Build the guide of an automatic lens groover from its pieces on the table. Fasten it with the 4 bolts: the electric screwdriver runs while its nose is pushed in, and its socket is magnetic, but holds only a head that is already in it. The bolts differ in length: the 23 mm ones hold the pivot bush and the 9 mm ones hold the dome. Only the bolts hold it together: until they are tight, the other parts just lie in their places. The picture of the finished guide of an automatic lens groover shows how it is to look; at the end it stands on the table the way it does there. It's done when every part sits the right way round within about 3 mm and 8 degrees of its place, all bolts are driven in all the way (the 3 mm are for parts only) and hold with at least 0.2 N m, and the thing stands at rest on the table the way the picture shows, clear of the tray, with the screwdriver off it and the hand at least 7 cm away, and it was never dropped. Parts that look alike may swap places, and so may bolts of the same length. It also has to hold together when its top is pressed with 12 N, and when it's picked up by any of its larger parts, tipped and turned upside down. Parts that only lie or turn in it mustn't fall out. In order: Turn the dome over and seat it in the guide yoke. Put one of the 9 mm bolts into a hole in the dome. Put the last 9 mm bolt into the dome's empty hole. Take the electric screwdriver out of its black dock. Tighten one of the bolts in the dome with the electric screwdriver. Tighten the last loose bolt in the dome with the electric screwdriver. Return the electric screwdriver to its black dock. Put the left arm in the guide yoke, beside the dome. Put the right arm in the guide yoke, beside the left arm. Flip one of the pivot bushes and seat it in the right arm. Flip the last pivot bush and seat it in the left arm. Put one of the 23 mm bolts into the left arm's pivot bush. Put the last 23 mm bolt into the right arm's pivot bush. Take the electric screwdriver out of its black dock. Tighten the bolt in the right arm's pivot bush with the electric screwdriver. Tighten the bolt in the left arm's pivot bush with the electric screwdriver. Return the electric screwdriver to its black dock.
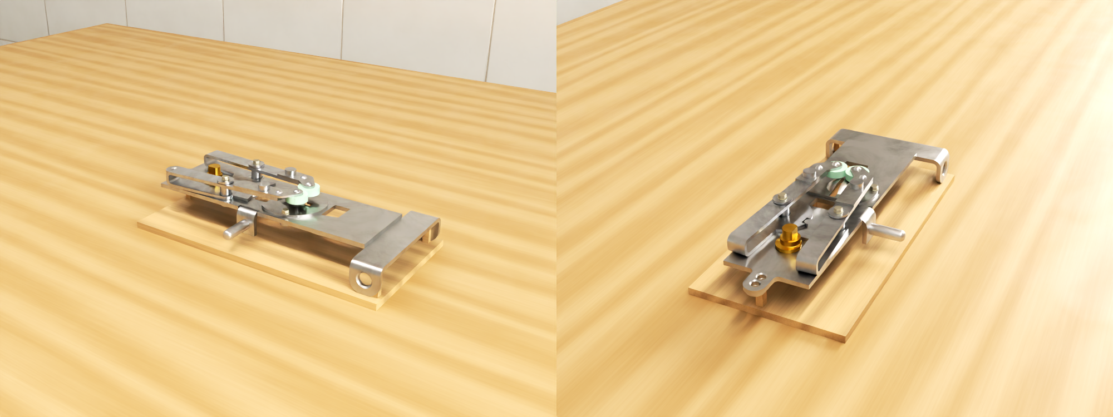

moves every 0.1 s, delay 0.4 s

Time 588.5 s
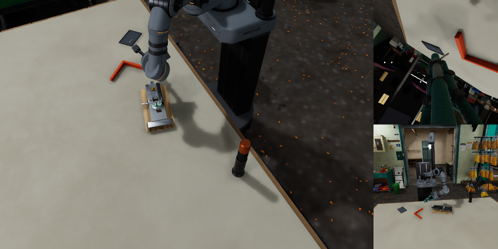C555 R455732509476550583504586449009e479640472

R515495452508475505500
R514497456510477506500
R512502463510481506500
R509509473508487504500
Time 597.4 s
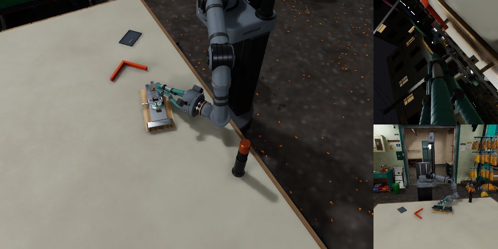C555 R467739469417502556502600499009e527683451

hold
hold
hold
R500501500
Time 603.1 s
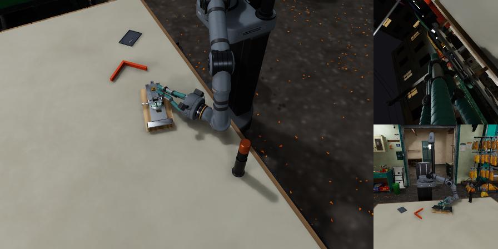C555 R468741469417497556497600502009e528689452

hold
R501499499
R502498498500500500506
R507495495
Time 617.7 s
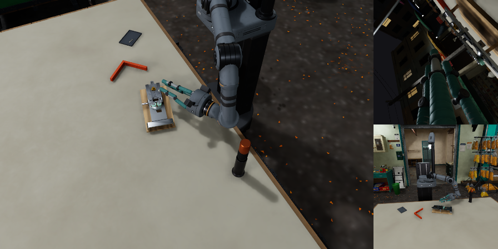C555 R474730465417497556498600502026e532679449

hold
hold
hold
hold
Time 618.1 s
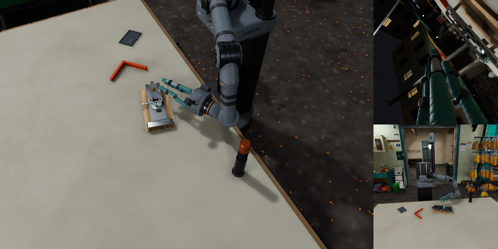C555 R474729465417497556498600502026e532678449

hold
B500497500
B500490500
B500480500
B500470500
B500462500
B500455500
B500448500
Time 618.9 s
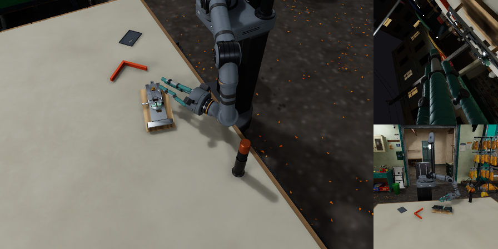C555 R473729466417497556497600502026e532678451

B500442500
B500437499
B500434499
B500432500
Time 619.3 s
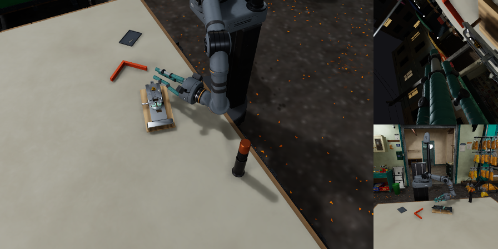C555 R465729483417497556497600502026e525678465

B500432500
B500432500
B500434500
B500437500
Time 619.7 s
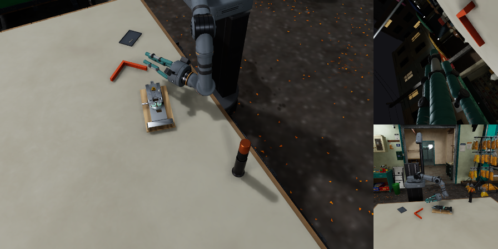C555 R452729508417497556497600502026e512678489

B500442499
B500447499
B500454500
B500461500
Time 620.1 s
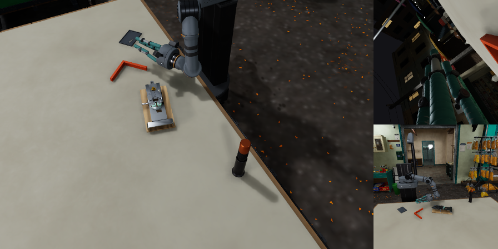C555 R441729532417497556497600502026e499678516

B500470500
B500478500
B500488500
hold
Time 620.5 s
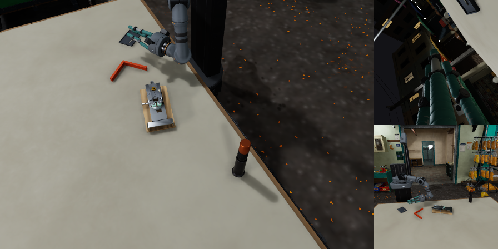C555 R430729553417497556498600502026e489678537

hold
hold
hold
hold
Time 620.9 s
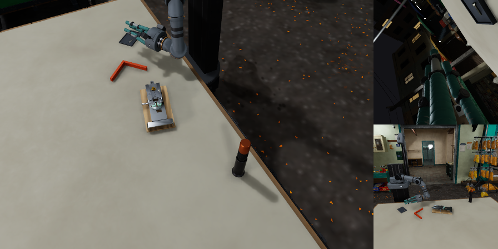C555 R425729562417497556498600502026e484678546

hold
hold
hold
hold
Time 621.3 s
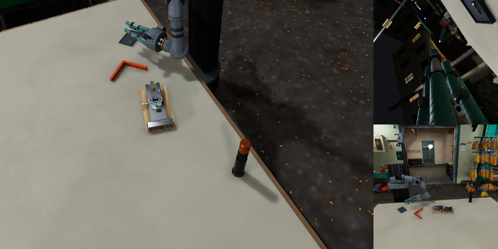C555 R426729562417497556497600502026e484678546

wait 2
R500501500498500500500
R499502501494500499504
R499503503488500498500
R498505505482501497500
R498506506477502496497
R498507507475503495500
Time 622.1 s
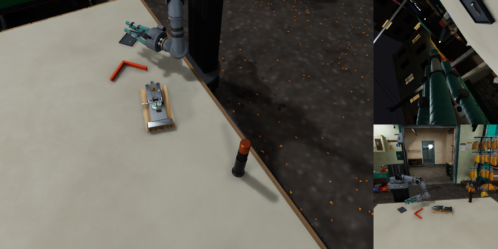C555 R426729562418498557498600500026e484678546

R499507507474505494500
R499507506474507494500
R498507506475508494500
R498507506476509494503
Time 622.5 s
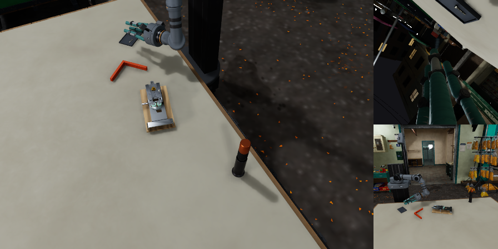C555 R425731564418518555502596471027e482667547

R499507506476510494500
R499507506477511493500
R499507505478512493500
R498506505478513492500
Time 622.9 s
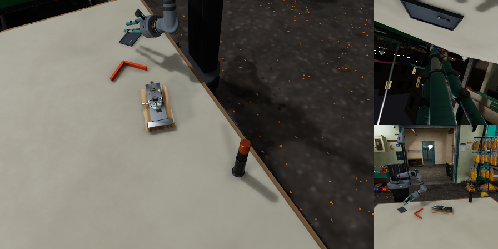C555 R424735567426545550505578437027e476650554

R499506505479514492500
R499506506480515491503
R499506506480516490500
R499506505481516490500e471483534
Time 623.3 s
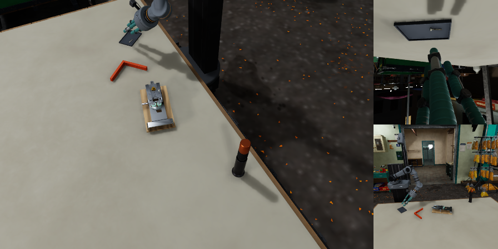C555 R424738569439568541499551414030e467637564

R499506505483517489500
R499506506483517488500
R500507506484518488500
R500506505486518487500
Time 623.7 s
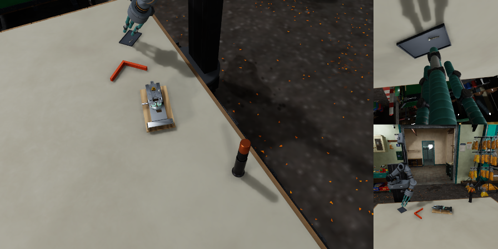C555 R423741572457586529483524404033e456626576

R499505505487517486505
R499505505488517486500
R499504505491514489500
R499503503494509492500
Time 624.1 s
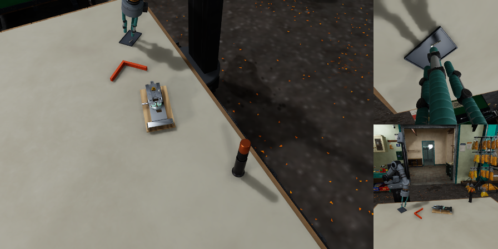C555 R423743574478596515460505409033e444620590

R500502501497505495497
R500501501
hold
hold
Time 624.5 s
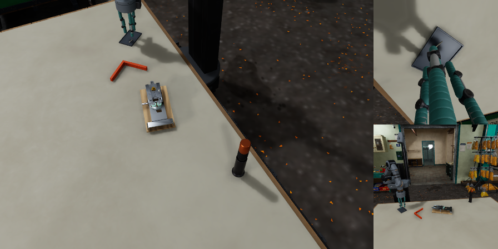C555 R423745576497600502440500420038e434618598

hold
hold
hold
hold
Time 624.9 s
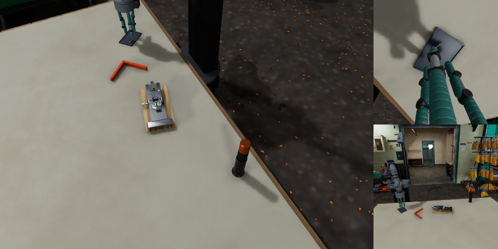C555 R423745576500600500438500422035e431618600

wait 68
R498504502502500501500
R497509504504500502500
R497512503504500502500
R497512502503500501500
R498509502502500501500
R499506501
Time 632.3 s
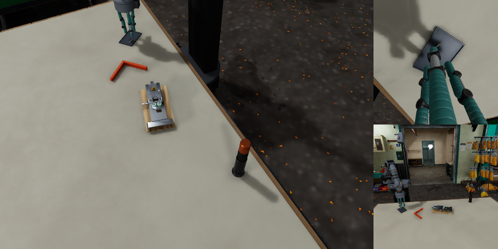C555 R422746576500600502438501422035e431619599

R500503500
hold
hold
hold
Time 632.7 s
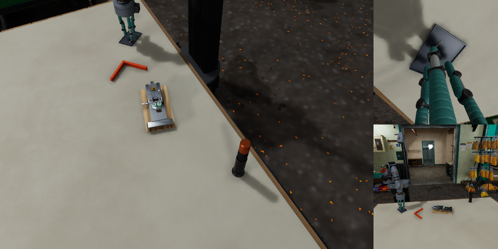C555 R421750577498600506438504422035e430623595

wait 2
R500502500
R500503500
R500503499
hold
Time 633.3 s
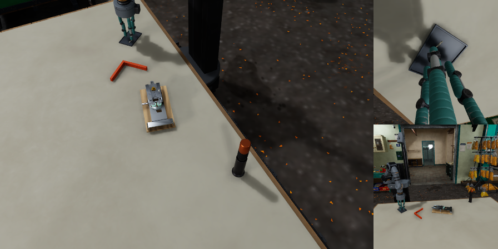C555 R421751578497600507438504422035e430623594

R500500500
hold
hold
hold
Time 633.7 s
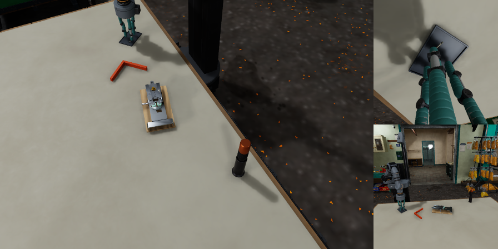C555 R421752578497600507438504422035e430624594

hold
hold
R499500502
R498501503
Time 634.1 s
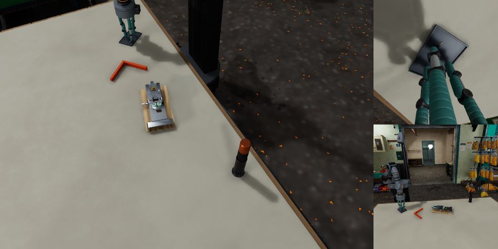C555 R421752578497600507438503422035e430624594

R496502504
R496502505
R496501505
R497501504
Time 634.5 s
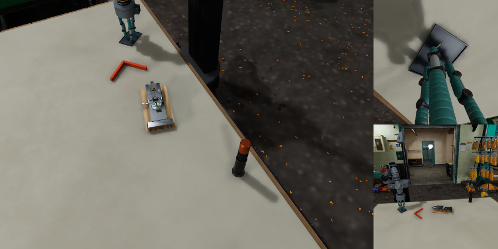C555 R421752578497600507438503422035e430624594

hold
hold
hold
hold
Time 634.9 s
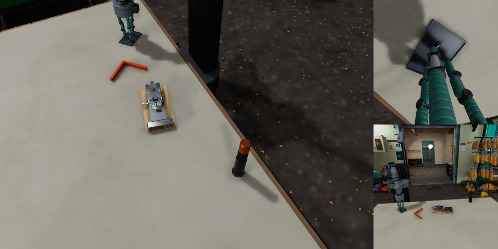C555 R420752580497600506438503422035e429624595

hold
R500500500
R500497500
R501492497499499500500
R503487492497497499500
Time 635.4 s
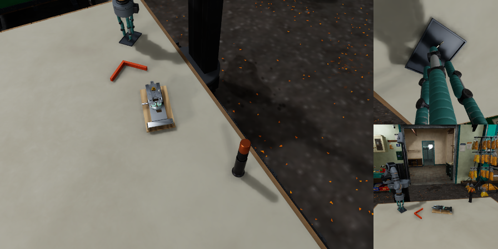C555 R419752580497600506438503422035e429624595

R504485489496495498500
R504488489497496498500
R503492492498497498500
hold
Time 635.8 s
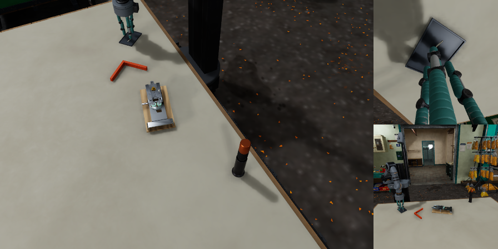C555 R420751580497600506438503421035e429622596

R500499499499499500500
hold
hold
hold
